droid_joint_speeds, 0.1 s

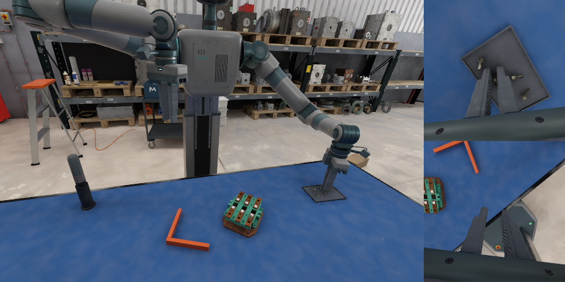R joints 113 50 -105 130 -77 83 127, 456 -228 338, 0 0 -100, -77 -64 0, 24. L joints 25 43 -26 94 -131 99 84, 556 419 15, 0 0 -100, 88 -47 0, 11. Torso joints 771. Base. Camera 1069 -253 551, -86 24 -44, 25 97 4

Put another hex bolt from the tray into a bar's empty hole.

[0.00, 0.00, 0.00, 0.00, 0.00, 0.00, 0.00, 0.81, 0.02, 0.01, 0.01, 0.07, 0.03, 0.07, 0.04, 1.00, 0.001, 0.000, 0.000, 0.00]
